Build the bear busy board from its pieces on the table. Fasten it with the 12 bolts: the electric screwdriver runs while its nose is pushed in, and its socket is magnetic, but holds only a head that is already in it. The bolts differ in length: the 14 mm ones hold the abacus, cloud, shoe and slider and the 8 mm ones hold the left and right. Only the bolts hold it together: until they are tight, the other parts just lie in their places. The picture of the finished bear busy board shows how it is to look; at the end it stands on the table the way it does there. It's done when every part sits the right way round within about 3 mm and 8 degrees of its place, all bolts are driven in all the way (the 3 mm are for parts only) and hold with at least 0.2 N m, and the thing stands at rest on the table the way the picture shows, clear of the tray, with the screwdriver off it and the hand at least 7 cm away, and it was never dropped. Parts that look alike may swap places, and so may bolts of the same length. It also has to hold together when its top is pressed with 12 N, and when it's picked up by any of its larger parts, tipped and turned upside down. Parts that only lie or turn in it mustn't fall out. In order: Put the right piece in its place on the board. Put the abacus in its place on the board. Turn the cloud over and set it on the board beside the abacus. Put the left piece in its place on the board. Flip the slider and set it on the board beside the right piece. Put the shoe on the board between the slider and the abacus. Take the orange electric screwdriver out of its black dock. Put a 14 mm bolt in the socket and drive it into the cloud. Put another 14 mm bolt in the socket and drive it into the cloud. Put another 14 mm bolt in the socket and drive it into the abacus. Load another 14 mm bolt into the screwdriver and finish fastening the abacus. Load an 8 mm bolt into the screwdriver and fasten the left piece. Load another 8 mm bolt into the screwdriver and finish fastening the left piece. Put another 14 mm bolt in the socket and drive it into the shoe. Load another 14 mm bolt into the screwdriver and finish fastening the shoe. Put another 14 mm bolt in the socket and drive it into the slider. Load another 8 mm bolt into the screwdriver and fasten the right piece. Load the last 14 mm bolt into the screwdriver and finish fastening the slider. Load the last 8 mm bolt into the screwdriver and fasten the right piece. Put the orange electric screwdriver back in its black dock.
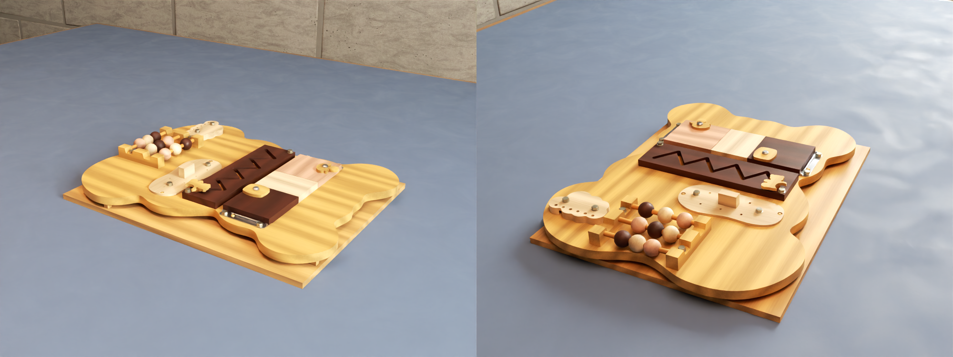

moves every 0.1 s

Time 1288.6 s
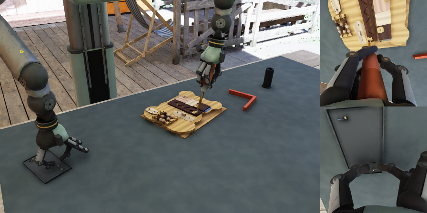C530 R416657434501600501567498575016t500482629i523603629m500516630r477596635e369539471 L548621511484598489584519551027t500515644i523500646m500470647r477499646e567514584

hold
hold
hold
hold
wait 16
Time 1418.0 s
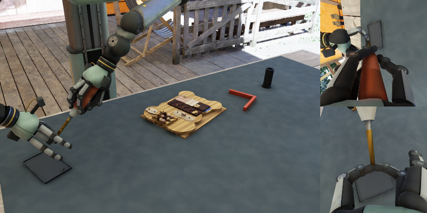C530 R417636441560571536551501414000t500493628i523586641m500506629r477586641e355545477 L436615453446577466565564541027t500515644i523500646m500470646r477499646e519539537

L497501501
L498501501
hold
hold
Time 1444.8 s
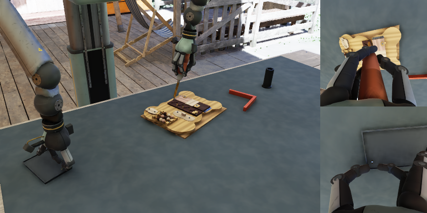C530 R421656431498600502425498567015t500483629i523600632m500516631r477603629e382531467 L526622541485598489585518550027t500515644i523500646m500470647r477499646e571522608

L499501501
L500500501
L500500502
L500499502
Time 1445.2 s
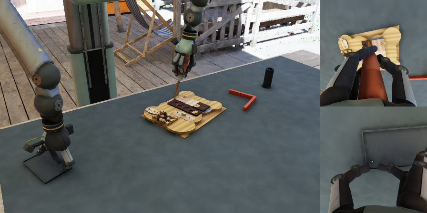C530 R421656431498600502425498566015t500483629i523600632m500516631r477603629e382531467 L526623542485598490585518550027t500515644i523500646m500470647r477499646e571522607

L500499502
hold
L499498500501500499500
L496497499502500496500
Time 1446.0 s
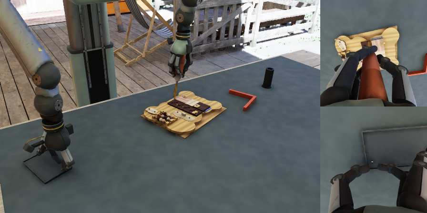C530 R421656431498600502425498567015t500483629i523600632m500516631r477603629e382531467 L522622540496600497586505551027t500515644i523500646m500470647r477499646e569523595

L489497494505500492500
L489497495505500492500r500501500e488494457
L490498496505500492500
L494498497e490495473
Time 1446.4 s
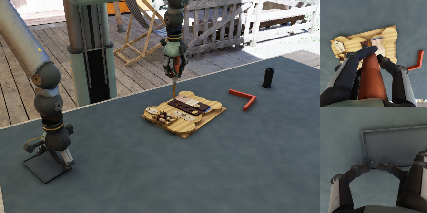C530 R421656431499600502425498566015t500483629i523600632m500516631r477603629e382531467 L518622537508600504586491551027t500515644i523500646m500470647r477499646e564521578

L497498499501500498500
hold
L500498502
hold
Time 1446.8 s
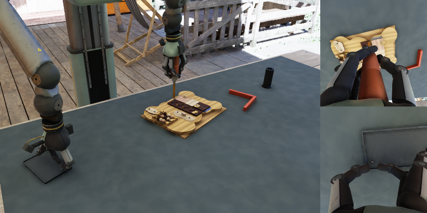C530 R421656431499600502425498567015t500483629i523600632m500516631r477603629e381531467 L518621537509600504586490551027t500515644i523500646m500470647r477499646e563520575

hold
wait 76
L500499501
L499501501
L499503501
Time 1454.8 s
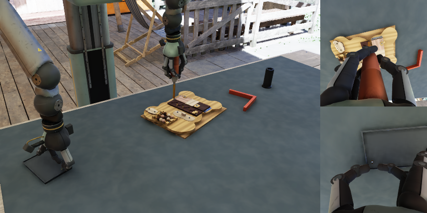C530 R421656431498600502425498567015t500483629i523600632m500516631r477603629e381531467 L518622537509600504586490551027t500515644i523500646m500470647r477499646e563520575

hold
L500501501
L500501501
L499502501
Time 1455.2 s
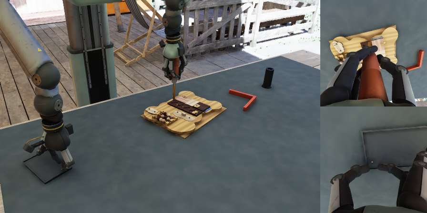C530 R420656431499600502425498567015t500483629i523600632m500516631r477603629e381531467 L518623537509600504586490551027t500515644i523500646m500470647r477499646e563521575

hold
L500502501
L500502501
hold
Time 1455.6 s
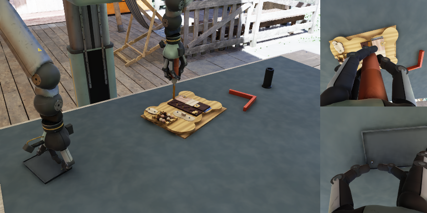C530 R420656431499600502425498566015t500483629i523600632m500516631r477603629e381531467 L518624537509600504586490551027t500515644i523500646m500470646r477499646e563521575

L499502502
L500503502
hold
hold
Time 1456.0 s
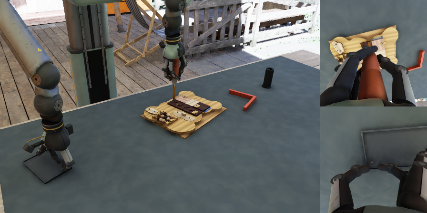C530 R420656431499600502425498567015t500483629i523600632m500516631r477603629e381531467 L518624537509600504586490551027t500515644i523500646m500470646r477499646e563522575

hold
hold
Le499528512
L499502501
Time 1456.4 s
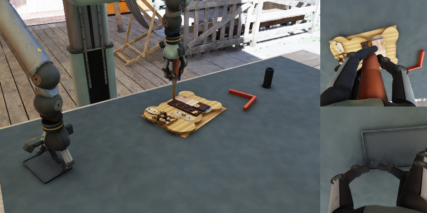C530 R420656431499600502425498567015t500483629i523600632m500516631r477603629e382531467 L518624537509600504586490551027t500515644i523500646m500470646r477499646e563526577

L500504502
R499501501499500500500
R498504500
R498506500499500500500
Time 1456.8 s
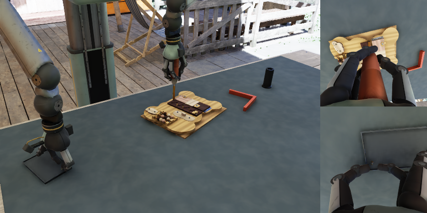C530 R420657431498600501425498567015t500483629i523600632m500516631r477603629e382532467 L518624537509600504586490551027t500515644i523500646m500470646r477499646e563528578

R500506501
R500505501
R500504501 L500503502
R500504501
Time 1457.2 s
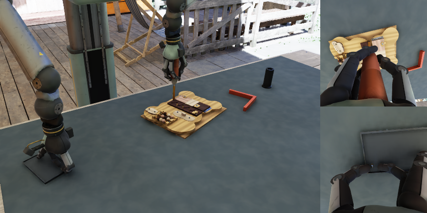C530 R420660431499600500425499567015t500483628i523600632m500516631r477603629e383533468 L518624537509600504586490551027t500515644i523500646m500470646r477499646e563529578

hold
R498502503t500498502 L499503501
R497502504t500497503
R495502505
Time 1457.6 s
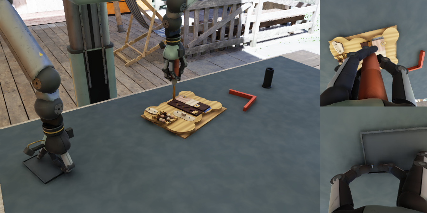C530 R420660431499600500425499567015t500483627i523600632m500516631r477603629e382534468 L518625537509600504586490551027t500515644i523500646m500470646r477499646e563529578

R494502506t500498504
R494502506 L499503501
R495502505t500498503
R496502504t500498503
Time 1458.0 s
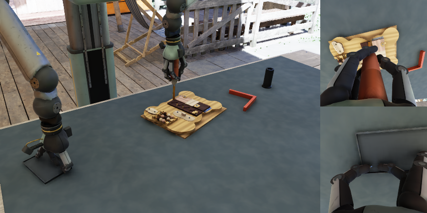C530 R418660433499600500425499567016t500482629i523600632m500516631r477603629e380533468 L518625537509600504586490551027t500515644i523500646m500470646r477499646e563529578

R496502504
R496502505 L500503502
R495502505
Rt500499501
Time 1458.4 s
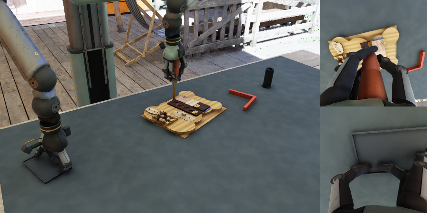C530 R417660434499600500425499567017t500481630i523600632m500516631r477603629e378533468 L518625537509600504586490551027t500515644i523500646m500470646r477499646e563529578

R497501503 L499503501
hold
Rt500500501
Rt500501500
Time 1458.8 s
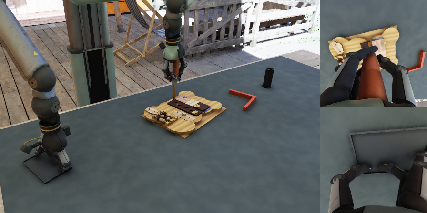C530 R417660434499600500425499567017t500481630i523600632m500516631r477603629e378533468 L518625537509600504586490551027t500515644i523500646m500470646r477499646e563529578

Re492516505
L500503502
hold
Rt500500499 L499503501
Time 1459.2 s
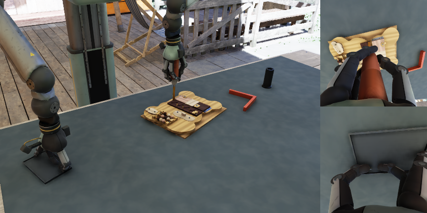C530 R416660434499600500425499567016t500482629i523600632m500516631r477603629e375536469 L518625537509600504586490551027t500515644i523500646m500470646r477499646e563529579

hold
hold
R500500501 L500503502
hold
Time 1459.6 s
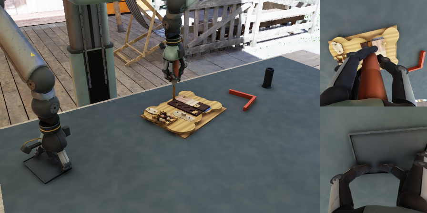C530 R416660434498600500425498567016t500482628i523600632m500516631r477603629e376536469 L518625537509600504586490551027t500515644i523500646m500470646r477499646e563529578

R500497501i500503497m500499499
R500490501500501500500t500501500i500501499m500497499r500498502
R501485500500508500500i500499500r500496503 L499503501r500499501
R501488500502522501500i500499501r500496504 Li500499500
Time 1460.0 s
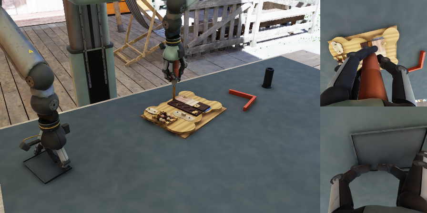C530 R417657434498600501429499570014t500483628i523598633m500514630r477602630e374534469 L518625537509600504585490551027t500515644i523501646m500470646r477499646e563529578

R499506502500495500500t500502500r500496503
Ri500501499m500499500r500495504 Lr500500499
hold
Rr500496503
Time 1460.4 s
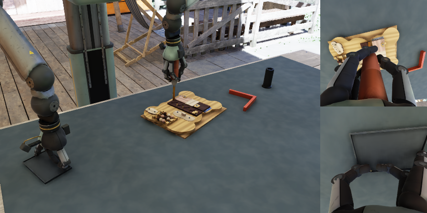C530 R417659434498600501426498567011t500484629i523597634m500513630r477596635e375535469 L518626537509600504586490551027t500515644i523500646m500470646r477499645e563529578

Ri500498501r500497502
Rt500499500i500505495m500502501r500505496 Lr500500501
Ri500506495 L500503502
R500499501r500509493
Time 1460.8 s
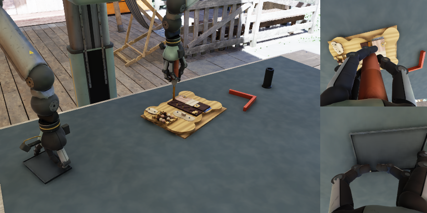C530 R416659434498600501426498567012t500484629i523600631m500514630r477598633e375535469 L518626537509600504586490551027t500515644i523500646m500470646r477499646e563529578

Rr500505496
Rm500501500
hold
R501498501500506501500
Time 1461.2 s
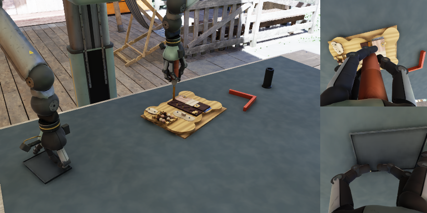C530 R416658434498600501427498568014t500483628i523603629m500515631r477603629e374535469 L518626537509600504586490551027t500515644i523500646m500470646r477499646e563529579

R502497500502522501500
R503496499503537502500
R503495499504544503500
R504495500504548504500
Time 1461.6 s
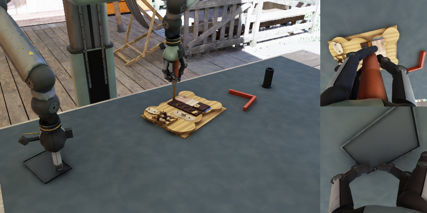C530 R418657434497600507474493596014t500483628i523603629m500515631r477603629e377538470 L518626537509600504586490551027t500515644i523500646m500470646r477499646e563529579

R504495499503548506500
R504496499503546507500
R503496499503541506500
R502497500502532505500
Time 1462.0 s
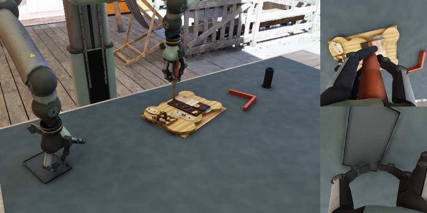C530 R419656433495599514539489591014t500483628i523603629m500515631r477603629e384543471 L518626537509600504586490551027t500515644i523500646m500470646r477499646e563529579

R501498500501517503500
hold
hold
hold
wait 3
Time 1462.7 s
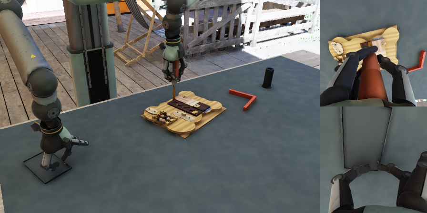C530 R419655433495599515547489587014t500483628i523603629m500515631r477603629e386544471 L518626537509600504586490551027t500515644i523500646m500470646r477499645e563529579

hold
hold
hold
hold
hold
hold
Lr500500499
hold
hold
hold
Lr500500501
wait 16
Lr500500499
hold
hold
hold
Lr500500501
hold
hold
hold
hold
hold
hold
hold
hold
hold
hold
hold
hold
hold
Lr500500499
R500499502500501500500t500499500m500501500
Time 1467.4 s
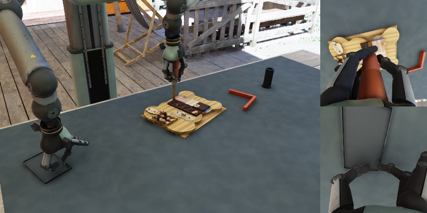C530 R419655433495599515547489587014t500483628i523603629m500515631r477603629e386544471 L518626537509600504586490551027t500515644i523500646m500470646r477499646e563529579

R501500504496506499500
R502500507492513498500
R503500507490515497500 L499503502r500500501
R503500506491515497500
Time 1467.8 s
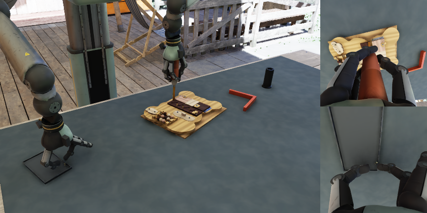C530 R420656435499600506560496580015t500483628i523603629m500516631r477603629e375544472 L518626537509600504586490551027t500515644i523500646m500470646r477499645e563529579

R502500504494510498500
hold
R501499501
hold
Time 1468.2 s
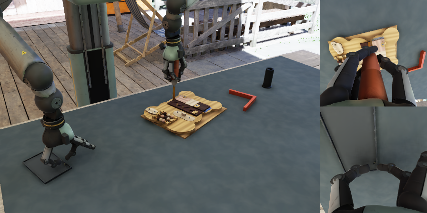C530 R421656435501600501567499574015t500483628i523603629m500516631r477603629e370545473 L518626537509600504586490551027t500515644i523500646m500470646r477499646e563529579

hold
hold
hold
R500501501
R500504500500500499500
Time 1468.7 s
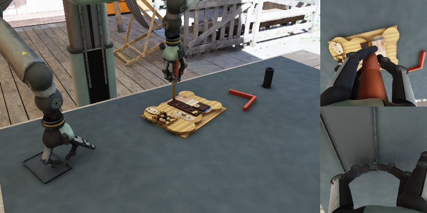C530 R421657435501600501567499574015t500483628i523603629m500516631r477603629e371545473 L518626537509600504586490551027t500515644i523500646m500470646r477499646e563529579

R500506501
R500506501
R500506501 Lr500500499
R500505501
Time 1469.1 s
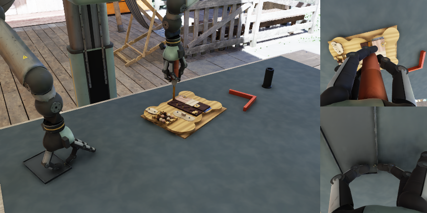C530 R421660435502600501567498574015t500483628i523603629m500516631r477603629e372546473 L518626537509600504586490551027t500515644i523500646m500470646r477499646e563529579

R500504501
R500503501
R499503500 Lr500500501
R498502499t500499501
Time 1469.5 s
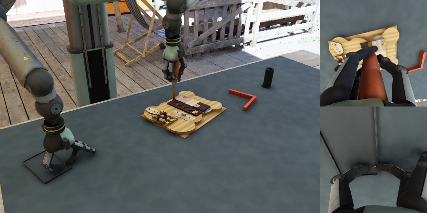C530 R421661435502600501567498574016t500483628i523603629m500517630r477603629e372547474 L518626537509600504586490551027t500515644i523500646m500470646r477499646e563529579

R497501498
R496502497
R495502497t500498502
R495502497t500499502m500498500
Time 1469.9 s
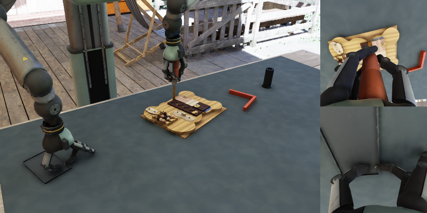C530 R420661434502600501567498575018t500483628i523603629m500519631r477603629e372547473 L518626537509600504586491551027t500515644i523500646m500470646r477499646e563529579

R494502496t500500501i500498502m500496499r500498502
R494502495i500496503r500496503
R494502495i500496504r500496504
R493502494i500496503r500496503 Lr500500499
